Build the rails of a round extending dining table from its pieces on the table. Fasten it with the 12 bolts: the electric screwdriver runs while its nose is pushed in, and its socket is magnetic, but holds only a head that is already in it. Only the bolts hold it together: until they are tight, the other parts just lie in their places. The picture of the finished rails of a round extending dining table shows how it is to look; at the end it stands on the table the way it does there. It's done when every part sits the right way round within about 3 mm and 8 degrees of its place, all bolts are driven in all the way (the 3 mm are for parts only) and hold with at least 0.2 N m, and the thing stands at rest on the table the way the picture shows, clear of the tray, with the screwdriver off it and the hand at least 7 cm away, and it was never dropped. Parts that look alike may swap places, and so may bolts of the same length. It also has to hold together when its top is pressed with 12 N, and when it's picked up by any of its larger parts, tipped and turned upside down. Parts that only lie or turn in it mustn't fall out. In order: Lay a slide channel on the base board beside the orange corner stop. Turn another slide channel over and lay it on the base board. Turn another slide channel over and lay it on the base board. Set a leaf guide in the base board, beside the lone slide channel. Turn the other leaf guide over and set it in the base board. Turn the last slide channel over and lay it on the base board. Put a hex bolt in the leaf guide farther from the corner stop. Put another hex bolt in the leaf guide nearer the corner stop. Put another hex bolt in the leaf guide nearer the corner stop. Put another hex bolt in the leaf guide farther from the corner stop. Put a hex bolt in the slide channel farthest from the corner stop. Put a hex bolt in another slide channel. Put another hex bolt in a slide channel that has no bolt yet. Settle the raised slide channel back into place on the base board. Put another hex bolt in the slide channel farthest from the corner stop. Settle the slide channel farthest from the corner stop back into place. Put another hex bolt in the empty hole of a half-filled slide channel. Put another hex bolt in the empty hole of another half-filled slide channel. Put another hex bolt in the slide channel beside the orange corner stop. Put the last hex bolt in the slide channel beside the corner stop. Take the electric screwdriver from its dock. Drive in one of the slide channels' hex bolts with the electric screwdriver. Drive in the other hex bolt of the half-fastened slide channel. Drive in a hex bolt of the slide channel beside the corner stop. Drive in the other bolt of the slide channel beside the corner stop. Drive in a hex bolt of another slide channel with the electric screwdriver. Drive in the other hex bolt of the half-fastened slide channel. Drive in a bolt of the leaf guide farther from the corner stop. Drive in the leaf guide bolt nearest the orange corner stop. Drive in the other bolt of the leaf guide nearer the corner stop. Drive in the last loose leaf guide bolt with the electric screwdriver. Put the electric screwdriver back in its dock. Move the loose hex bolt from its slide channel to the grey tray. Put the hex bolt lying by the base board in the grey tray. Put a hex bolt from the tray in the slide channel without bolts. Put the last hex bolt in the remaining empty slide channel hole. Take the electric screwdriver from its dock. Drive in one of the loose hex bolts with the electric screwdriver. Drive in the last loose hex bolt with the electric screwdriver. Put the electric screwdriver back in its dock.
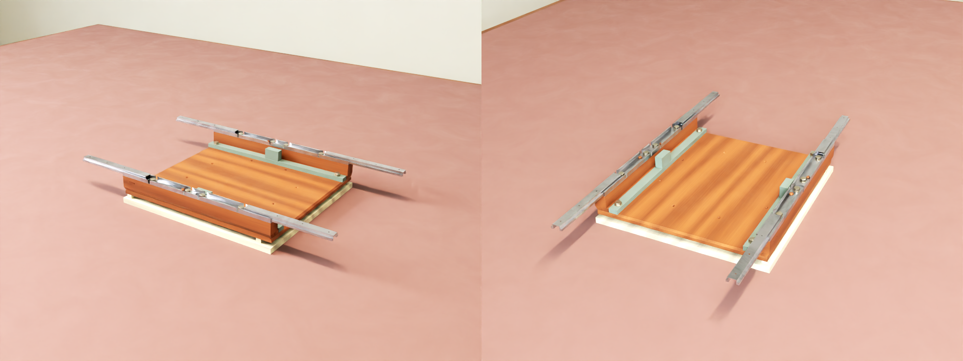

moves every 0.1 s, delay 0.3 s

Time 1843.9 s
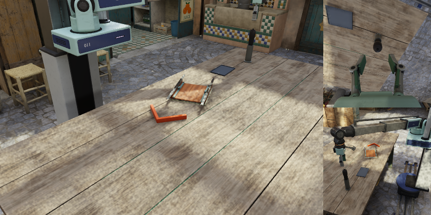C530 R642583670499600498540502592060e619529664

done
